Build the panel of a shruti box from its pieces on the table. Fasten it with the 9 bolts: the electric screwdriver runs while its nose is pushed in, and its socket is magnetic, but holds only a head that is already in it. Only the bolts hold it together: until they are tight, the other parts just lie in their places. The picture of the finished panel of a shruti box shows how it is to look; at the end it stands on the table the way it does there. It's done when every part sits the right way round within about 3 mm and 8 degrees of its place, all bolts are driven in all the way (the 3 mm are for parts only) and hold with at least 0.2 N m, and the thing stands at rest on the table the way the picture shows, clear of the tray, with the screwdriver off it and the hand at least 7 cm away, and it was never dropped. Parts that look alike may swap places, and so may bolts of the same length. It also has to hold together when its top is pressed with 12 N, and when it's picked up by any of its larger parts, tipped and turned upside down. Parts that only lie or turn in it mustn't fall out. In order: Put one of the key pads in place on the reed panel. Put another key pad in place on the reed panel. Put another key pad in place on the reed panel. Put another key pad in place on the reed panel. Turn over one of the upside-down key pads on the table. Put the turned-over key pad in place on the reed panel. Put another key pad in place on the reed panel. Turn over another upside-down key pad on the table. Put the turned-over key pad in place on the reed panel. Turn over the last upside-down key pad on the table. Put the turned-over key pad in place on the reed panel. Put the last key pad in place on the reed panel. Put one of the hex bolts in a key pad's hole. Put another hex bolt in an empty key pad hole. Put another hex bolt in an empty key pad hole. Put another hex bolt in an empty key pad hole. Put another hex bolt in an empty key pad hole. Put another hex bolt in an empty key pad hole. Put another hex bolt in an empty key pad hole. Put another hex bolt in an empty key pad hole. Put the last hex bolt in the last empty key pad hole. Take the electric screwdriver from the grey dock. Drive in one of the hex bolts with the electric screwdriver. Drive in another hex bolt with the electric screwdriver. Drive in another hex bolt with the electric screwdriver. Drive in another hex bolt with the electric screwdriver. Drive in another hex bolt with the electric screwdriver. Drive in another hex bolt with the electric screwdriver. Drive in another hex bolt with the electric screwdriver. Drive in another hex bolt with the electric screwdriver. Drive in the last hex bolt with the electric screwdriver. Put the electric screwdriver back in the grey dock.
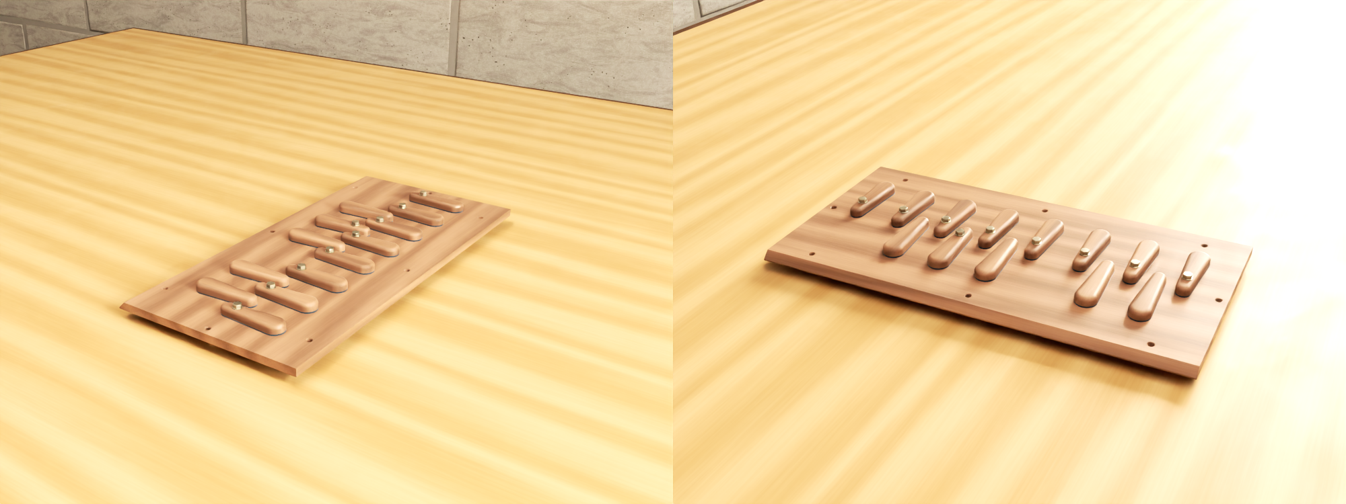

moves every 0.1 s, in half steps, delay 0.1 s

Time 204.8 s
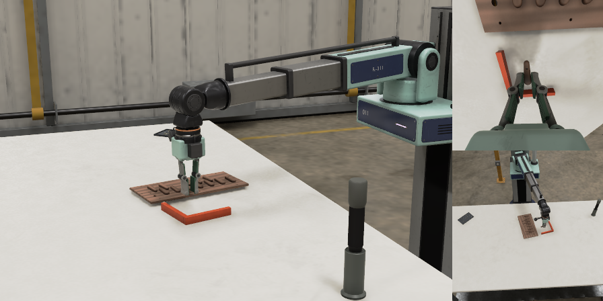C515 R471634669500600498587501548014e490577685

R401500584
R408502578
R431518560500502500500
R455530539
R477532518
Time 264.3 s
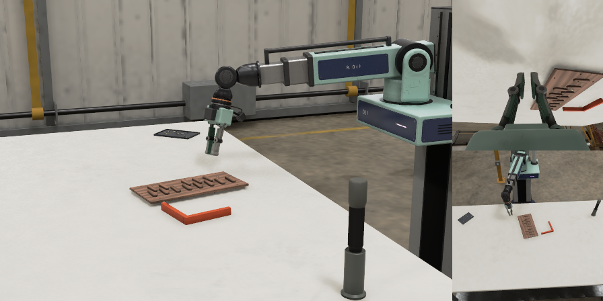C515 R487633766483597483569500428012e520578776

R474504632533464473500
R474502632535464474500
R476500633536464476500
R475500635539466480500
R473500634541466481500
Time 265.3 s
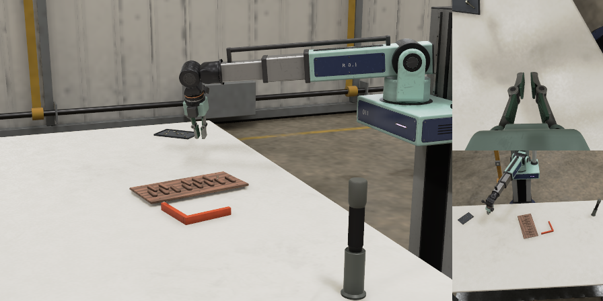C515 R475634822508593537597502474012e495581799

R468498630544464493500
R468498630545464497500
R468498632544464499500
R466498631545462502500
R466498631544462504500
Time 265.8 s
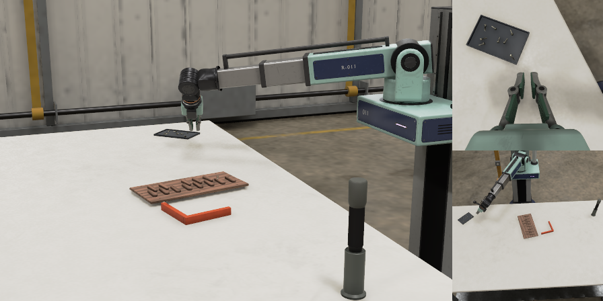C515 R469634851498577564600502501012e494588810

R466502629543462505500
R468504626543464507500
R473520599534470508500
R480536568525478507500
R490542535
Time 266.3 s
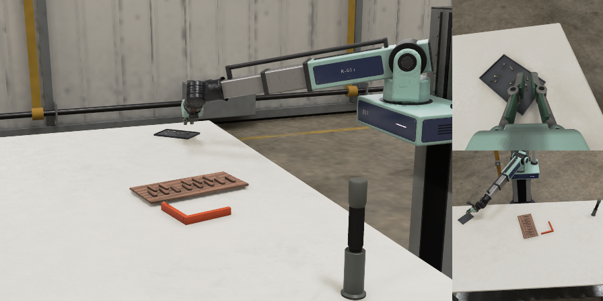C515 R464637875479557579597502524012e498600823

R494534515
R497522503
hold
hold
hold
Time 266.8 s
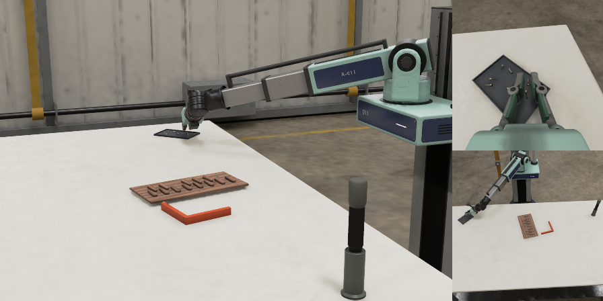C515 R463642877476554580596502527012e499606824

hold
R500500500
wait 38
R500502500500498500500
R502506501500496500500
R502510501500494500500
R503514499500494500500
R503514499
R502514501
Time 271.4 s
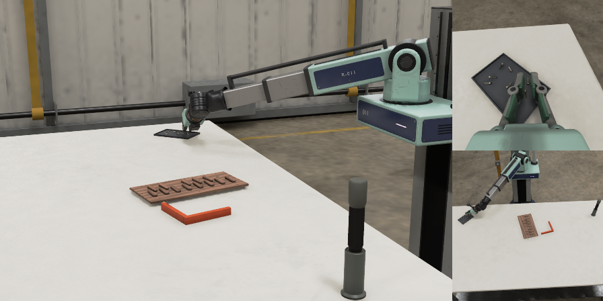C515 R463644876474554580595502530012e500608825

R500512500
hold
R500500500
hold
hold
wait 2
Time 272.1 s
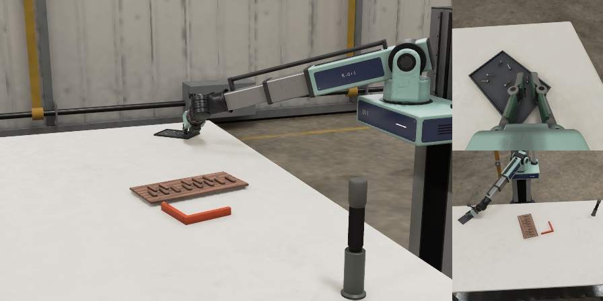C515 R463645877473554580595502530012e501608825

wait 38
R500500500500500500497
hold
hold
hold
R500500500500500500492
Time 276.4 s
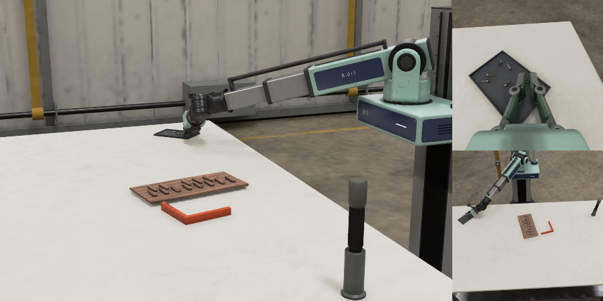C515 R463645877473554580595502530008e501608825

hold
hold
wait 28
R500494500
R498480499
R499462491498498499500
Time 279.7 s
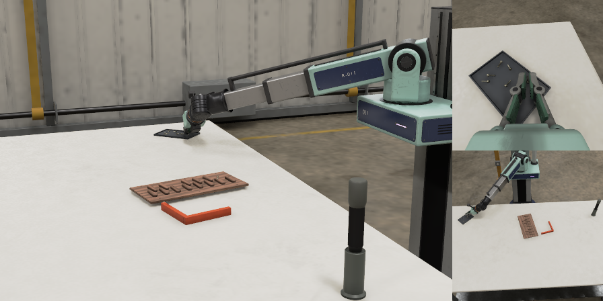C515 R463644877473554580595502530006e501607825

R500444470494494498500
R503444442489490495500
R502460409481486494500
R501480385473484491500
R500494372472482488500
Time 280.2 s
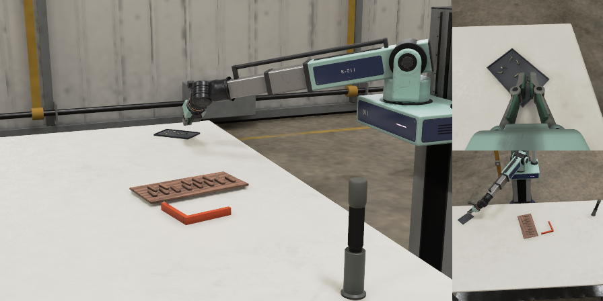C515 R464634863470563572593502537006e504595817

R500498367471480486500
R501500366471480486500
R501498366470480485500
R501500366470480483500
R501500366472480484500
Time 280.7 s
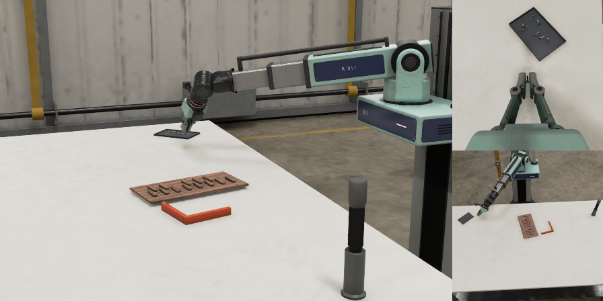C515 R464634834469579552587502550006e506586801

R501502366473478482500
R503502366473478482500
R502502368474480480500
R503500366474480480500
R503502366475480478500
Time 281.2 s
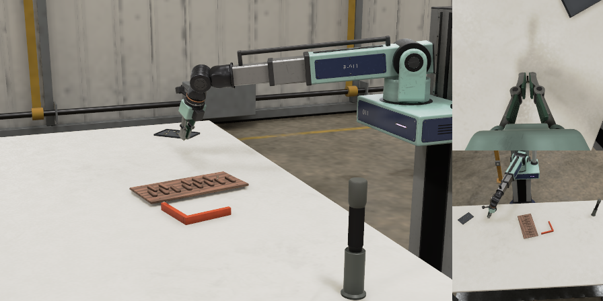C515 R465633805474591531578501562006e504580786

R503500366475480478500
R503500366475480476500
R503500366477480477500
R503500366478480475500
R503500366478480475500
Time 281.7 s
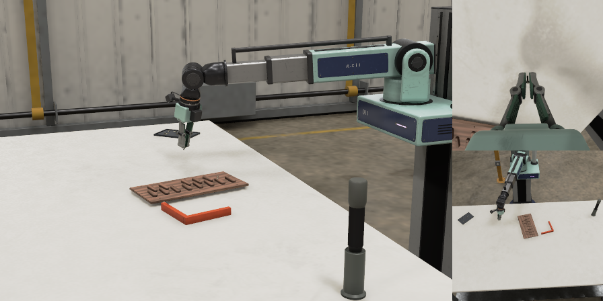C515 R466633776487598512568501573006e498577771

R503498366479480473500
R502498368479480473500
R502496368481480472500
R502496368481480472500
R502498368483480473500
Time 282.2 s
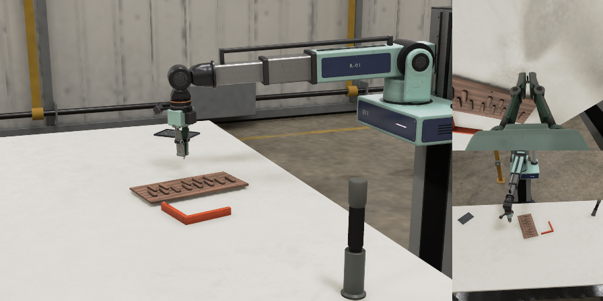C515 R466632748506600497556500583006e487575753

R502498368483480473500
R503498366484480471500
R504498369485480470500
R505498372487480470500
R504504384488482473500
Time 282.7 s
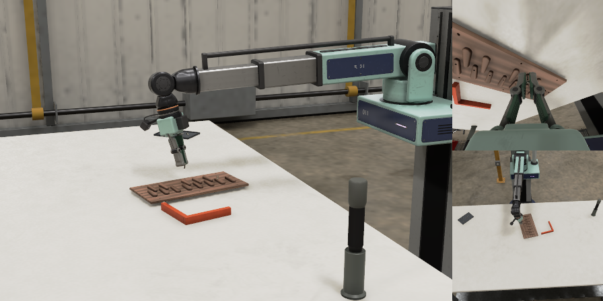C515 R467631719528595488543499590006e475577732

R504518408492486479500
R502528440493490486500
R503530468
R501522487
R501512498500500500500
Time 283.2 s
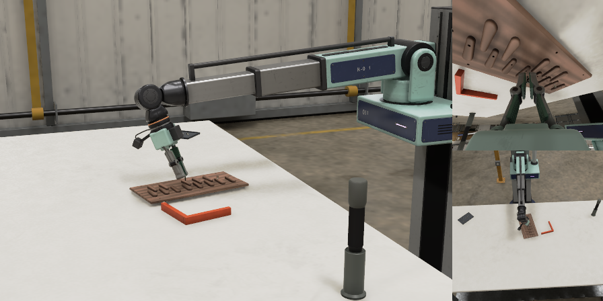C515 R468636706538591486536499593006e470583722

hold
hold
R500500500
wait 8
R498504499
R496508500
R494510499
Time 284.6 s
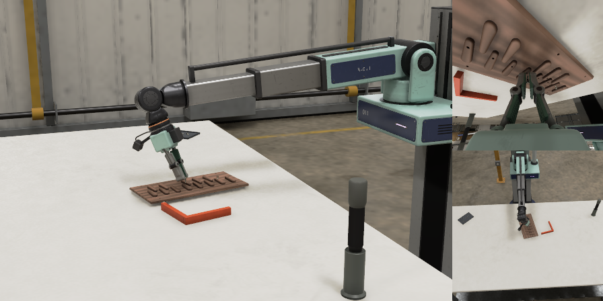C515 R467637706538591486536499593006e469584721

R496508500
hold
R500504500
R500506500
R500508500
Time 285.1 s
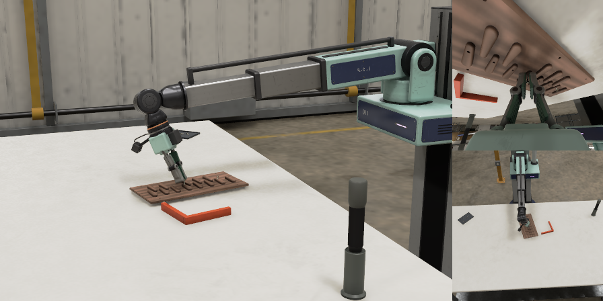C515 R467638706538591486536499593006e469585721

R500508500
hold
hold
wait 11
R500500500500500500506
hold
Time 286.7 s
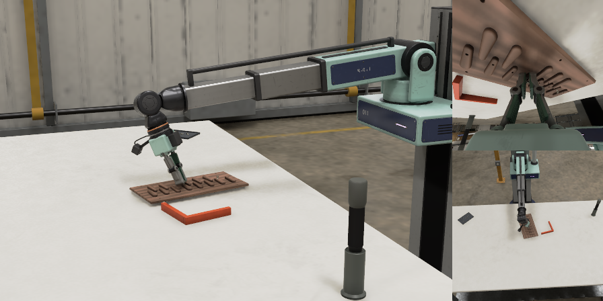C515 R467639706538591486536499593006e469586721

R500500500500500500515
R500500500500500500506
hold
hold
hold
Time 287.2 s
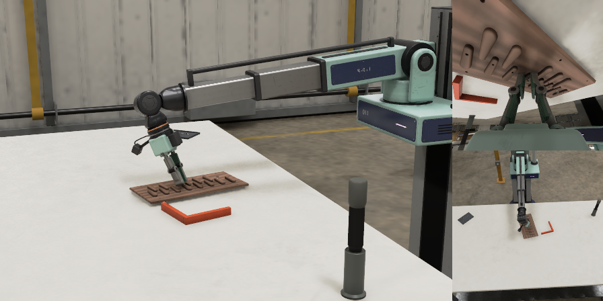C515 R467639706538591486536499593012e469586721

hold
hold
hold
hold
hold
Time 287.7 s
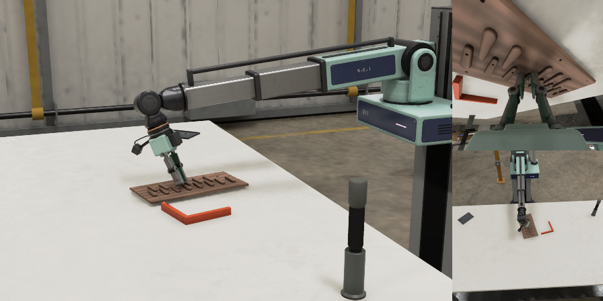C515 R467639706538591486536499593012e469586721

hold
hold
hold
hold
hold
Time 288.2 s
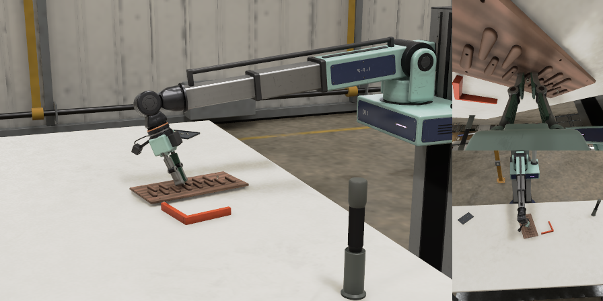C515 R467639706538591486536499593012e469586721

hold
hold
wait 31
R500494500
R499480502
R499466513501502503500
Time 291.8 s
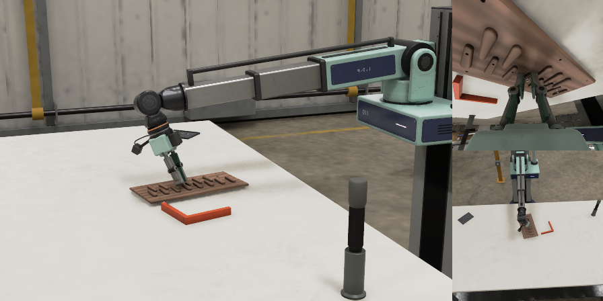C515 R467638706538591486536499593012e469585721

R497460542503504508500
R496464576506506516500
R491478607508506523500
R490490624511508526500
R489500632512508529500
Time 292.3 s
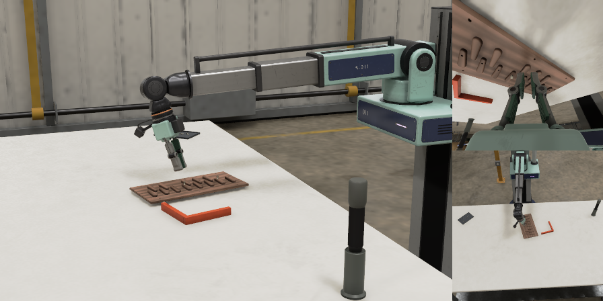C515 R466632723527596489540499592012e475578735

R489500632513508530500
R489502632513508530500
R488502634513510530500
R488502634514510528500
R487502636514510528500
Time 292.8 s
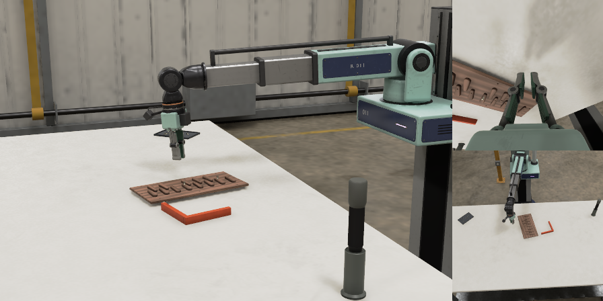C515 R463633751505600497547500589012e485576757

R487502636516508529500
R487502636516508529500
R488500634516508529500
R486502633516510529500
R488502634517510527500
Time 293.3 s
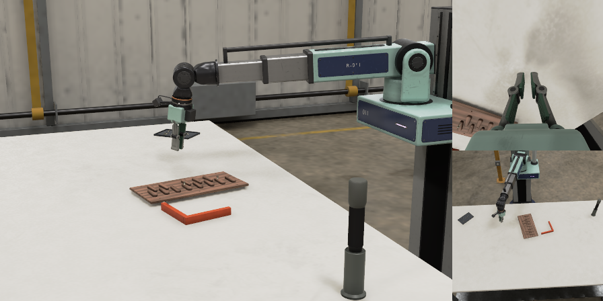C515 R461633781484598508552501585012e494577776

R488504634517510527500
R490502635517508527500
R492500636517508527500
R492498636519508528500
R490498635519510528500
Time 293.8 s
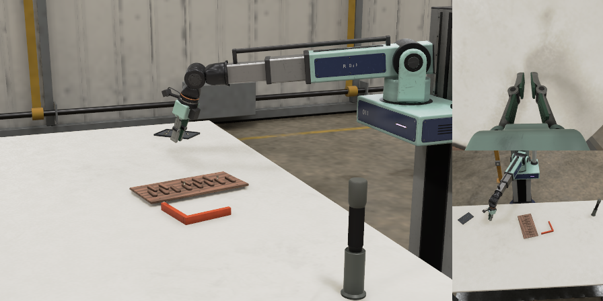C515 R459634810466591522557502582012e502581795

R490498635519510526500
R490500635519510526500
R489500637519508526500
R489500637519508526500
R489500637520510524500
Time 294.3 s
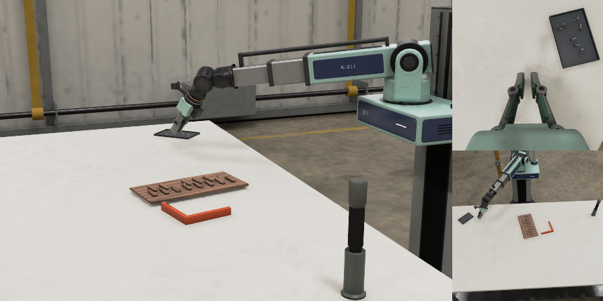C515 R456634840451579536562502578012e507586813

R490500635520510524500
R488500634522510525500
R489500632522508525500
R489504632520508524500
R491510622519508521500
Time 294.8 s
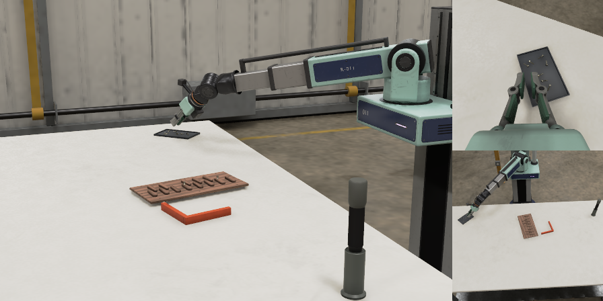C515 R454634869441563551567502575012e509595832

R493528593514506517500
R495542557511504511500
R499542528
R501530509
R499514502
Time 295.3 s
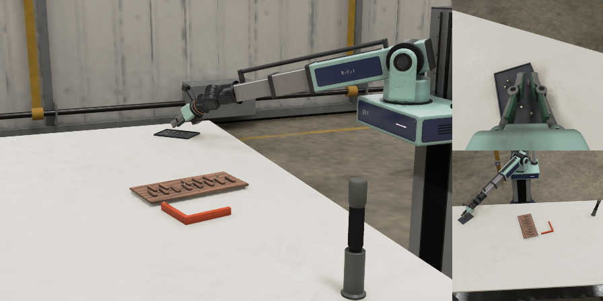C515 R453641882438554557568502573012e509605840

R500506500
hold
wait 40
R500502500
R500506500
R500510500
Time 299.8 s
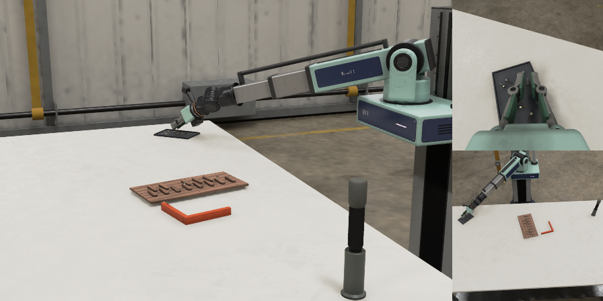C515 R453642882438554557569502573012e509606840

R500512500
R500514500
R500514500
R500512500
hold
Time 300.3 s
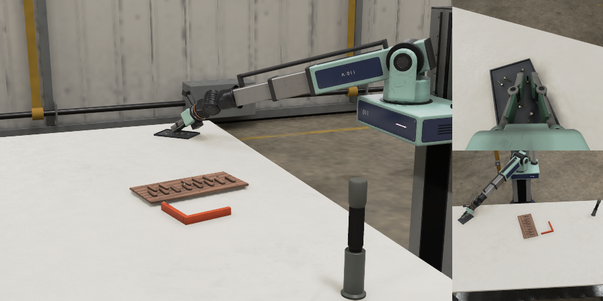C515 R453645882438554557569502573012e509608840

R500500500
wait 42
R500500500500500500497
hold
hold
hold
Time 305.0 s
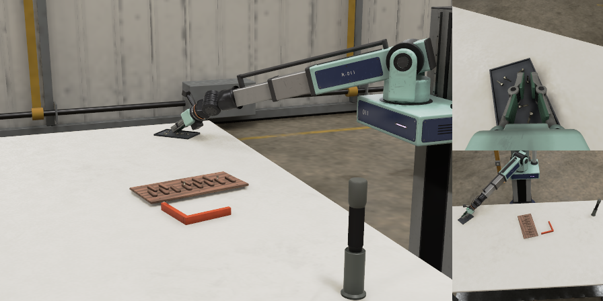C515 R453645882438554557569502573009e509608840

R500500500500500500491
hold
hold
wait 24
R500494500
R500480500
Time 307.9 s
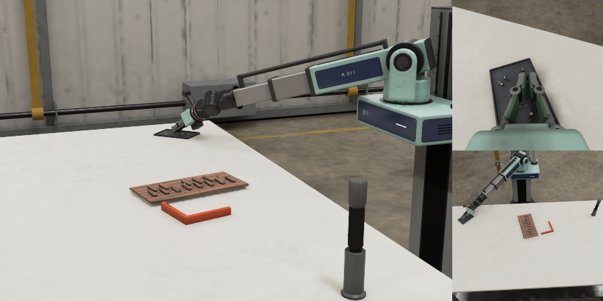C515 R453645882438554557569502573006e509608840

R500462489498498499500
R504444469495496496500
R508444440491492490500
R513460408486486483500
R517482383483482480500
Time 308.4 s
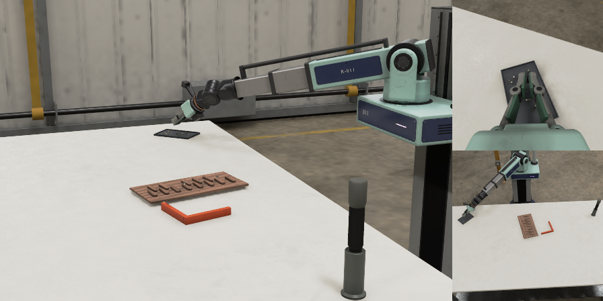C515 R455635873439560552566502575006e511597835

R520496372480480476500
R523500366481478474500
R522500368481478474500
R522500368481478474500
R522500368481478472500
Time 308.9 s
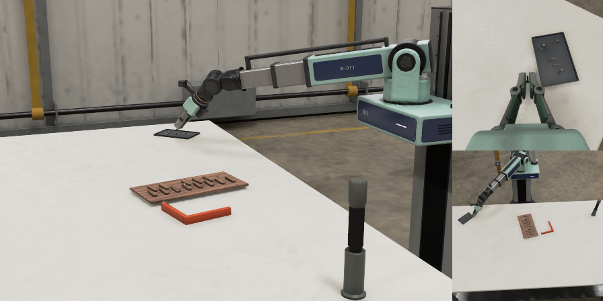C515 R459634845445577533554502584006e513588819

R521500370484478471500
R521498370484478471500
R524500369484480471500
R524500369487480470500
R524500369487480470500
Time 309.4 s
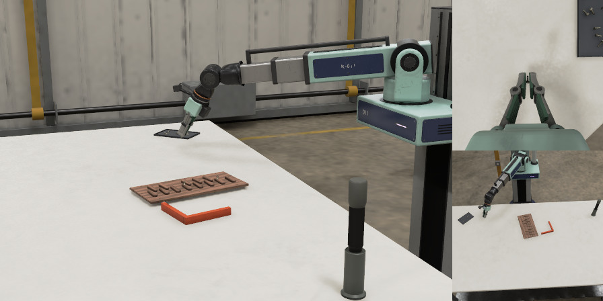C515 R464633817459590516540502591006e512581803

R522500368489478469500
R524500369489478469500
R522500368489480469500
R523500371490480467500
R523498371492480468500
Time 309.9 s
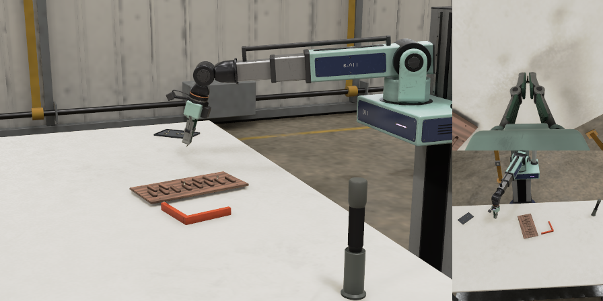C515 R470633788479598504526502597006e506577785

R523498371492480468500
R524498369494480469500
R522498368494480467500
R521498370496478468500
R521498370496478468500
